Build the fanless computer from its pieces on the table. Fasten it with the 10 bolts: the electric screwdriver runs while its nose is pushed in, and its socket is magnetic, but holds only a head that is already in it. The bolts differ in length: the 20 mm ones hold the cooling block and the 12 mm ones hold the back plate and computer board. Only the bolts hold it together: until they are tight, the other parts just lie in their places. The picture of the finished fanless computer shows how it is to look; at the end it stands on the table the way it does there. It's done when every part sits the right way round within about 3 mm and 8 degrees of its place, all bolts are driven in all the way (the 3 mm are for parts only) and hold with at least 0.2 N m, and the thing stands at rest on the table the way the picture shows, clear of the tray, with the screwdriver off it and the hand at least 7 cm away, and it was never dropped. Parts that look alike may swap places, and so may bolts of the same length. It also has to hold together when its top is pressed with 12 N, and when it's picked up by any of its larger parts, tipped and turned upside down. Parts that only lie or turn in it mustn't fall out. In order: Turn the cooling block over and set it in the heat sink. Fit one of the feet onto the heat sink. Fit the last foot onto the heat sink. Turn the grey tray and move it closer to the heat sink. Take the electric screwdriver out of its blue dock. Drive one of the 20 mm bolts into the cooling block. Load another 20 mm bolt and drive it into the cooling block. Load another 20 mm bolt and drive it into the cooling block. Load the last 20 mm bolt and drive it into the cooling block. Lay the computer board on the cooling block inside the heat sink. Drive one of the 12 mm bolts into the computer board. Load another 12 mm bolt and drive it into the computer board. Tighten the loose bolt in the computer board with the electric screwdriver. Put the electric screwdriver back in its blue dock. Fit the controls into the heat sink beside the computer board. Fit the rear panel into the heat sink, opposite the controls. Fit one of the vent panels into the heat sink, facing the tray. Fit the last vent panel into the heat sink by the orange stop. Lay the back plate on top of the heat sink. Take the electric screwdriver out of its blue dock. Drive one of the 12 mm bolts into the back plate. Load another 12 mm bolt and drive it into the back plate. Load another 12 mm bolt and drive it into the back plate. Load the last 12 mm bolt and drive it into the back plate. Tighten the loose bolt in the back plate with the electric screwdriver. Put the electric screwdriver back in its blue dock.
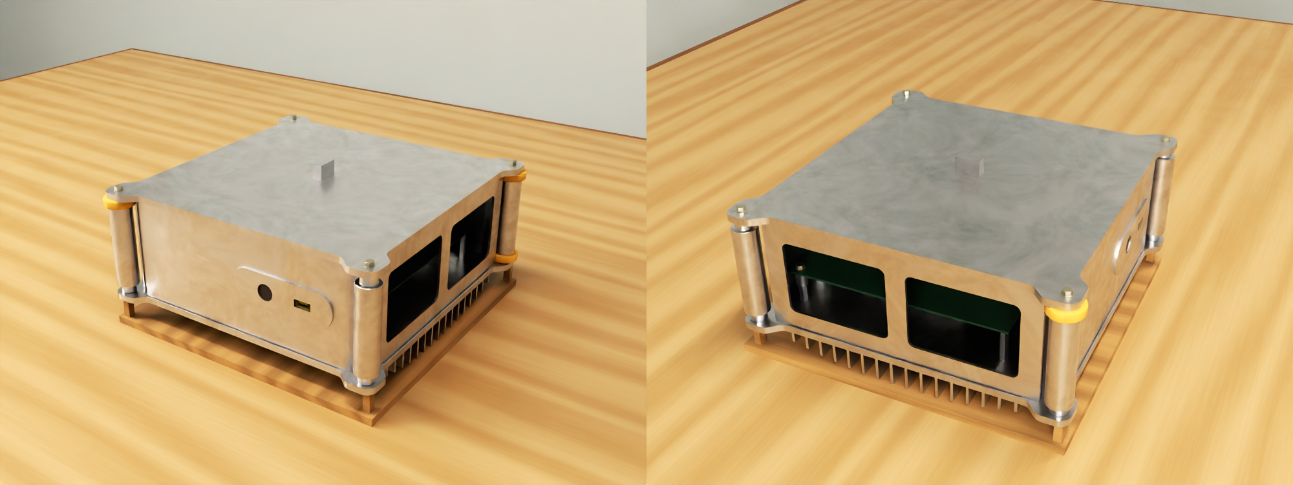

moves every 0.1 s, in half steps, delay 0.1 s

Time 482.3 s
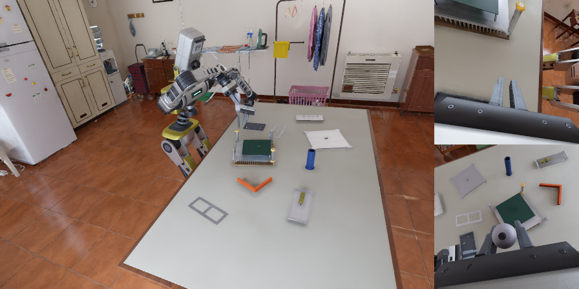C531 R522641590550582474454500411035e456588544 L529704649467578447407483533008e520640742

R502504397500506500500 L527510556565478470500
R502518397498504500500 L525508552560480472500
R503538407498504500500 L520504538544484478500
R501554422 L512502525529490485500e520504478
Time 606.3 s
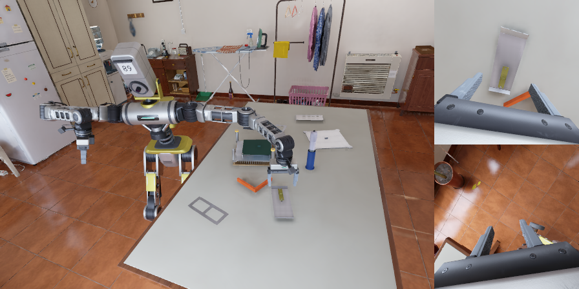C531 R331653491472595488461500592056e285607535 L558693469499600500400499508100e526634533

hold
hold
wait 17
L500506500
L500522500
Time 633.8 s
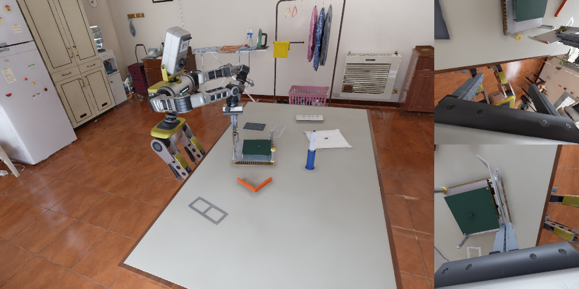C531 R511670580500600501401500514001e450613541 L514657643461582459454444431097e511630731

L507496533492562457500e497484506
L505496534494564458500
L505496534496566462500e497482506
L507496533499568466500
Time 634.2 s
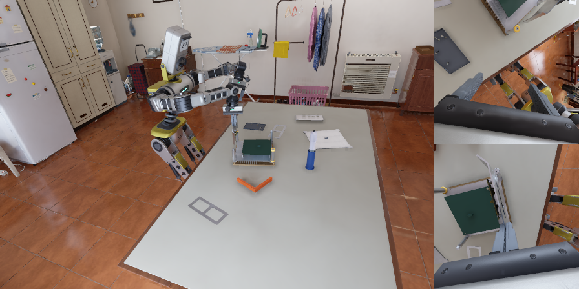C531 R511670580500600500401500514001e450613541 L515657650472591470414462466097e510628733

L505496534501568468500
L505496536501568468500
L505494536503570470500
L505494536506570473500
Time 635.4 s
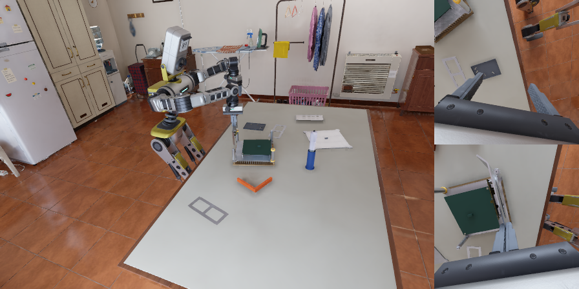C531 R511670580500600500401500514001e450613541 L518654669500600501440499580097e508621736

hold
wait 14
R502508502
R507520505
R509532505498502502500
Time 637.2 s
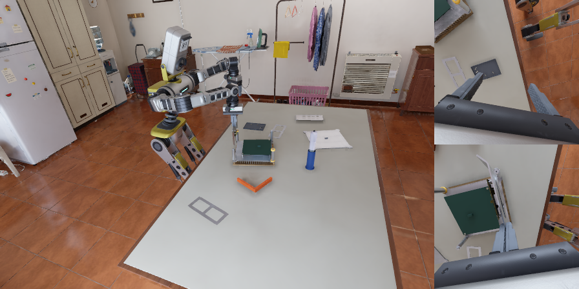C531 R511671580500600501401500514001e450613541 L518654669499600501440499580097e508620736

R508540503
R506548501
R504550500
R500548498
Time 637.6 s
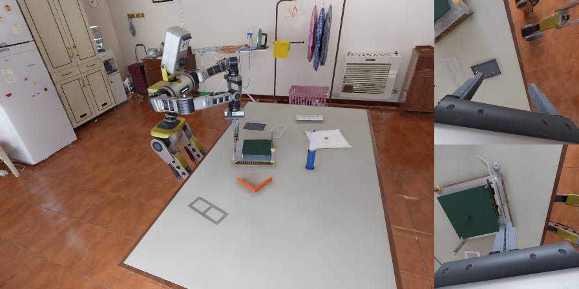C531 R513679581499600500401499515001e453617543 L518654669499600501439499580097e508620736

R500544500
R500540500
R500536500
R500530500
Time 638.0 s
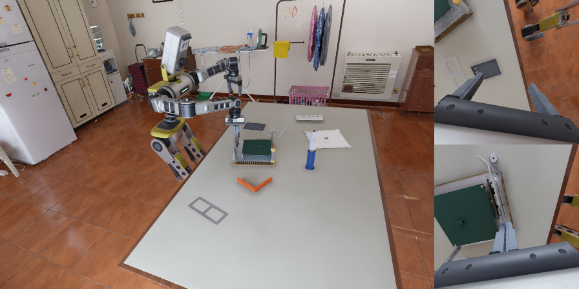C531 R513689581499600500401499515001e454622543 L518654669499600501440499580097e508620736

R500524500
R500518500
R500510502
R500506502
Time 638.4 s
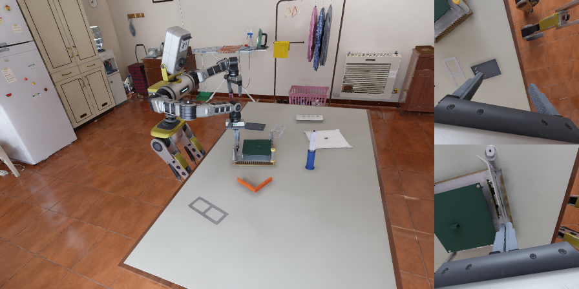C531 R513695581499600500401499515001e454625543 L518654669499600501440499580097e508620736

R500506500
R500506500
R500506500
hold
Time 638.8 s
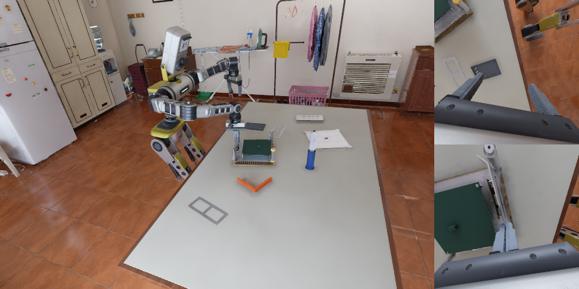C531 R513696581500600500401500515001e454626543 L518654669499600501440499580097e508620736

hold
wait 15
R498498502
R498494502502500498500
hold
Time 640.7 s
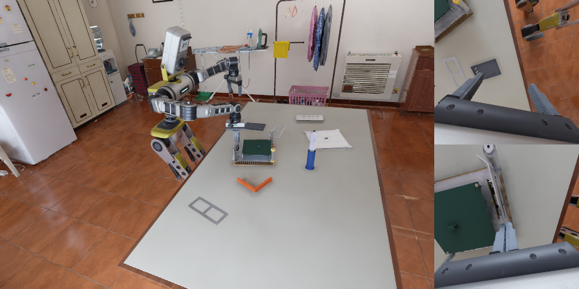C531 R513696581500600500401500515001e454626543 L518654669499600501439499580097e508620736

R500500500502500500500
R500504500
hold
R498502500502500500500
hold
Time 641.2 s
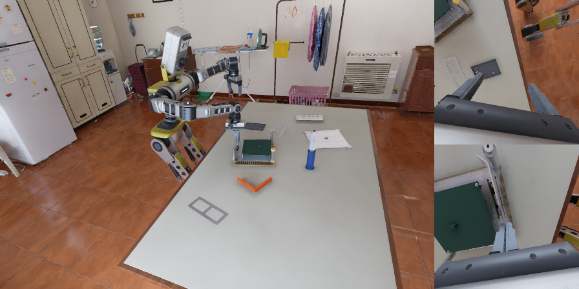C531 R513696581500600501401500515001e454626542 L518654669499600501439499580097e508620736

R496502500
hold
hold
R498502500502502502500
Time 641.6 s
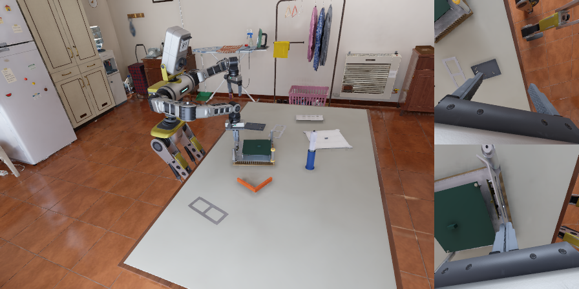C531 R513696581500600501401500515001e453626542 L518654669499600501440499580097e508620736

hold
R498504500
R498502498500500502500
R498504498
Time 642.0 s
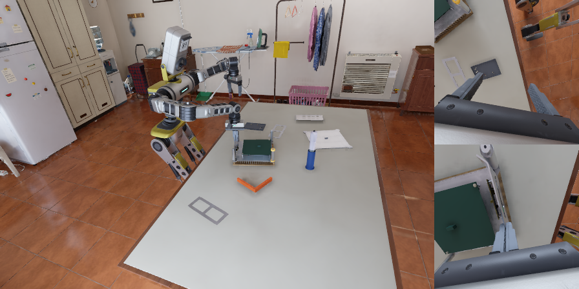C531 R512696581500600502401499515001e453626542 L518654669499600501440499580097e508620736

R500504498498500502500
R500506496
R500506496498498502500
hold
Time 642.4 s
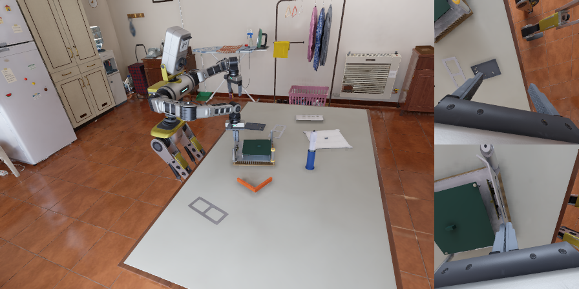C531 R512697582499600500401499515001e454626543 L518654669499600501439499580097e508620736

R502504496498500498500
R502504496500502496500
R502504500500500500500
R502504502500498502500
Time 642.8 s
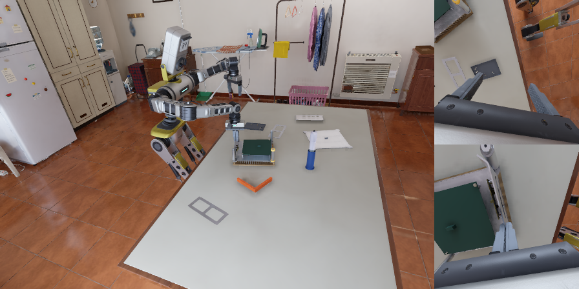C531 R513697582500600500401500515001e454626543 L518654669499600501440499580097e508620736

R500504502
R500506500500498498500
hold
R500506500500500498500
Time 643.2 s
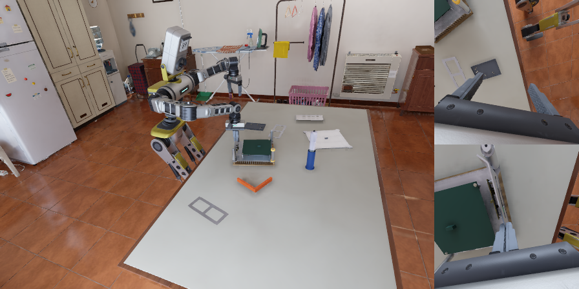C531 R513697582499600500401499515001e454626543 L518654669499600501440499580097e508620736

hold
hold
hold
hold
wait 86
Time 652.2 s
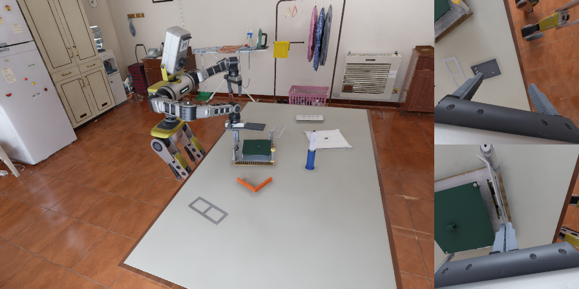C531 R513697582500600500401500515001e454626543 L518654669499600501439499580097e508620736

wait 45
R500504500
R500502500
R500502498500498500514
R500502498500498500506
R500502500500500500500
R502500500500500500504
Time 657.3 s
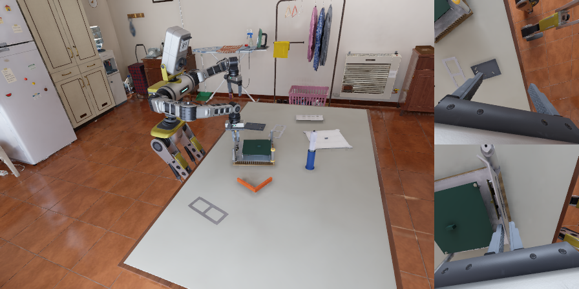C531 R512697581500600500401500514005e454626542 L518654669499600501439499580097e508620736

R500498500500500500509
R500498502
R500492502
R500484500e500484502
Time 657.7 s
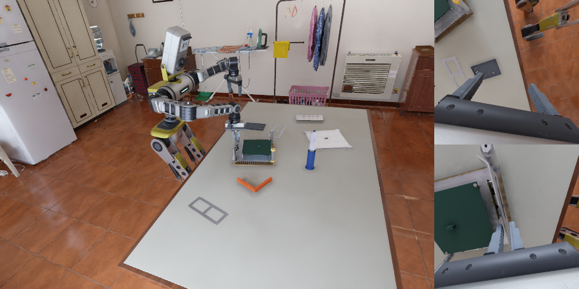C531 R512697582500600500401500515014e454626543 L518654669499600501439499580097e508620736

R500474500
R500464500
R500462498500500500505 L500498500
R500466500
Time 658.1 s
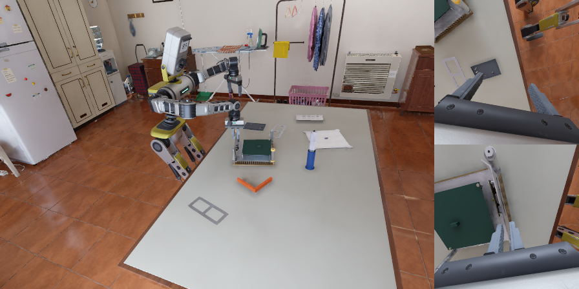C531 R513692582500600500401500515014e453623543 L518654669499600501439499580097e508621736

R500466500500500500497
R500462500
R500462500
R500470500
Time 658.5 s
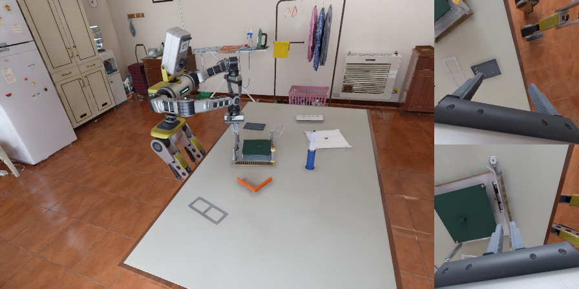C531 R512684581500600500401500515016e452619542 L518654669499600501440499580097e508621736

R500482500
hold
hold
hold
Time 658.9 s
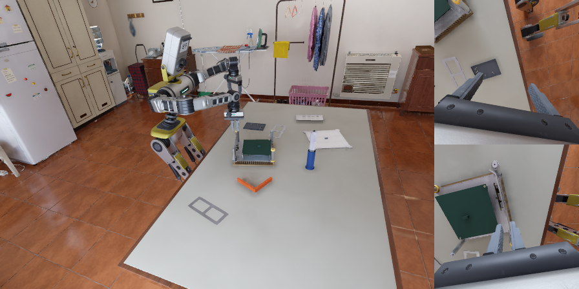C531 R512679581500600500401500515016e452617542 L518654669499600501440499580097e508621736

hold
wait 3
B507500500
B520500500
B535500500
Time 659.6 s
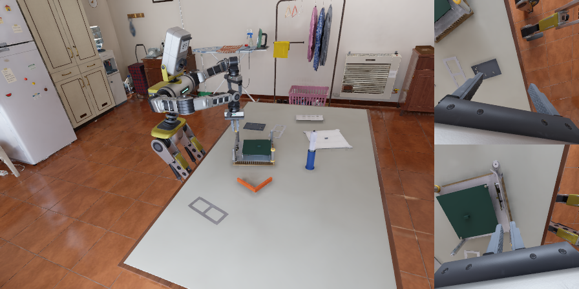C531 R514679581500600500401500515016e453617542 L519653668500600501440499580097e508621736

B547500500
B554500500
B554500500
B548500500
